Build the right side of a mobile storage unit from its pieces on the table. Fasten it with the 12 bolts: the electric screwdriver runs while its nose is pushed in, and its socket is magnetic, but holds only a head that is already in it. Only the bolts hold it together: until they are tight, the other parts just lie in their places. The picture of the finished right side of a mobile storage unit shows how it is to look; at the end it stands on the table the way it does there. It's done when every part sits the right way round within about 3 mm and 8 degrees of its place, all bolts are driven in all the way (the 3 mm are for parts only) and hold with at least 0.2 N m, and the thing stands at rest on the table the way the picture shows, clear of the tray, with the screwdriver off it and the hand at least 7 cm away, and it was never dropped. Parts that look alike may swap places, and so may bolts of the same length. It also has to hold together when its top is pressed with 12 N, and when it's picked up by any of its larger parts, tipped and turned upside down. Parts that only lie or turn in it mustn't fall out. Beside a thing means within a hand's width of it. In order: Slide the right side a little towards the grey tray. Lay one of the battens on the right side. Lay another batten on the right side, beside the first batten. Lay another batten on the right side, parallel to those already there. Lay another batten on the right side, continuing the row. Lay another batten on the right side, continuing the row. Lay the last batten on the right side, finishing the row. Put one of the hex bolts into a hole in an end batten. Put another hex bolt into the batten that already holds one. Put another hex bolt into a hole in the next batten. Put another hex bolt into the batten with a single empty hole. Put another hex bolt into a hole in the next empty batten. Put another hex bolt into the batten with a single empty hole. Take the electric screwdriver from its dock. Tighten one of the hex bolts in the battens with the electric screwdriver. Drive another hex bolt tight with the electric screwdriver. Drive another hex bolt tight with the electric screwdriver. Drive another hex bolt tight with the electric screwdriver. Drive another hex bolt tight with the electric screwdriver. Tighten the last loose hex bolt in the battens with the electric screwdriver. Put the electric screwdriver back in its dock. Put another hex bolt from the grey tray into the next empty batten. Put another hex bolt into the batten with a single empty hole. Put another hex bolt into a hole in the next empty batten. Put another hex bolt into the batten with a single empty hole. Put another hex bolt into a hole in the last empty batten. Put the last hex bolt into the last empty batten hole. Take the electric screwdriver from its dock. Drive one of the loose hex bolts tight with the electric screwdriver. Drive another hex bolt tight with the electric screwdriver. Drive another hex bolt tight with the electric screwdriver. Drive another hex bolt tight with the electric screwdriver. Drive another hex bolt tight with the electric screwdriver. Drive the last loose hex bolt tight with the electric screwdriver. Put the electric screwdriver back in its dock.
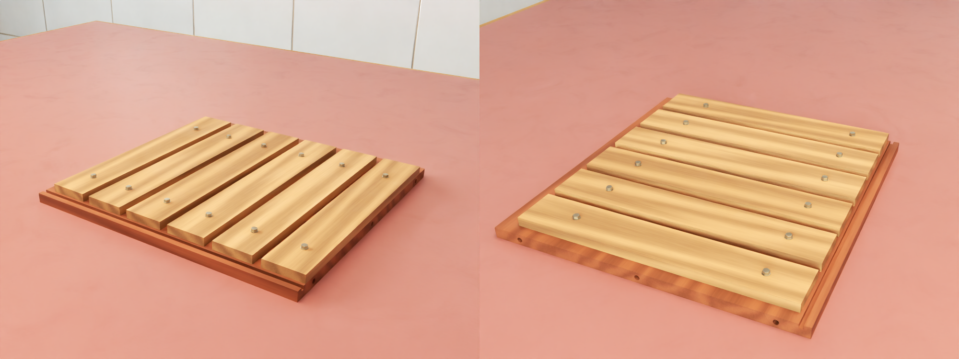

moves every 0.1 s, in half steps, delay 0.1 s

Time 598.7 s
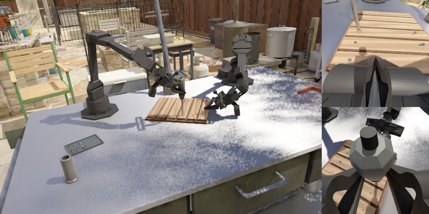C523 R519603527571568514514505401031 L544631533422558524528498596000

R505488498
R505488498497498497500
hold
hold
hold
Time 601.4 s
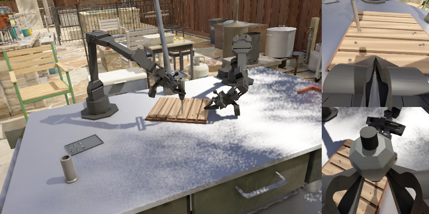C523 R519604527571569514515505401031 L544631533422558524528498596000

R494508500
R494510500
hold
R494510500
hold
R493512502
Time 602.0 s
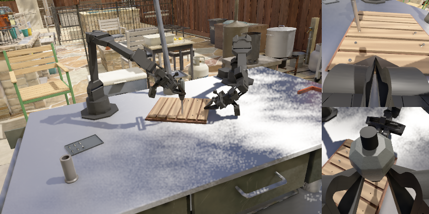C523 R519604527571569514514505401031 L544631533422558524528498596000

hold
hold
R496510501
hold
hold
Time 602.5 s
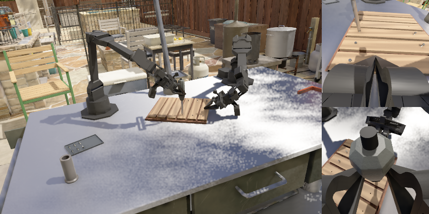C523 R519605527572569514514505401031 L544631533422558524528498596000

hold
R495512502
hold
hold
R496512501
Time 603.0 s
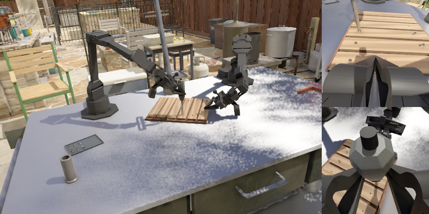C523 R519605527572569514514505401031 L544631533422558524528498596000

R496514501
hold
hold
hold
R494514500 L493458491
